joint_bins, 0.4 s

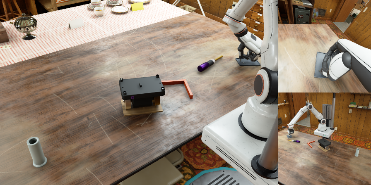R joints 36 34 101 -64 64 123, 455 -457 15, 16 -14 -98, -78 -62 -4, 0, tips 24 59 154, 27 75 156, 9 64 89, -14 61 79, -31 59 72. Torso joints 428. Camera -271 785 766, 66 -46 -60, -58 -82 0

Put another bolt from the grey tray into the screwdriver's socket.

100 147 99 117 158 154 0 128 128 128 128 128 128 128 128 128 128 128 128 128 128 128 128
